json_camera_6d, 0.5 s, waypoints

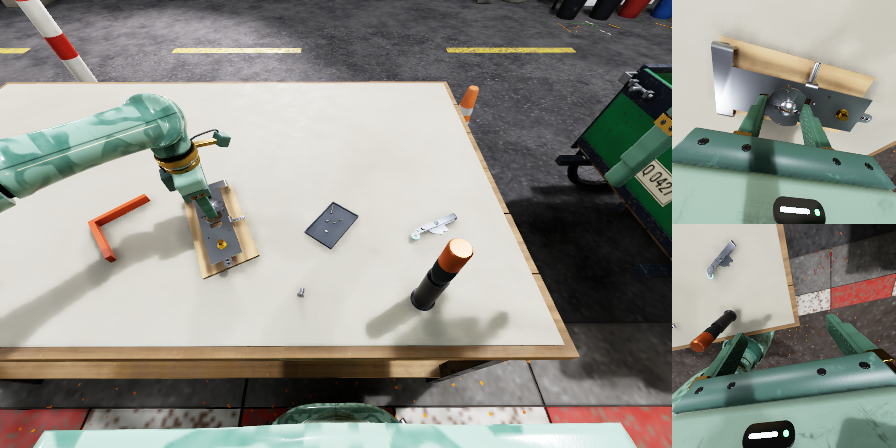R 401 -60 321, 0 58 81, 100 -1 1, 110. L -285 -43 595, 0 58 81, 47 72 -51, 46. Base. Camera 525, 0 -58 -81
{"right": {"position": [0.401, -0.060, 0.321], "rotation": [-0.013, -0.814, 0.580, 1.000, -0.013, 0.005], "gripper": 0.110}, "left": {"position": [-0.285, -0.043, 0.595], "rotation": [0.884, -0.382, 0.269, 0.468, 0.719, -0.514], "gripper": 0.046}, "base": [0.000, 0.000, 0.000]}

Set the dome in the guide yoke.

{"right": {"position": [0.401, -0.060, 0.321], "rotation": [-0.013, -0.814, 0.580, 1.000, -0.012, 0.005], "gripper": 0.110}, "left": {"position": [-0.286, -0.033, 0.602], "rotation": [0.884, -0.384, 0.265, 0.467, 0.724, -0.508], "gripper": 0.036}, "base": [0.000, 0.000, 0.000]}
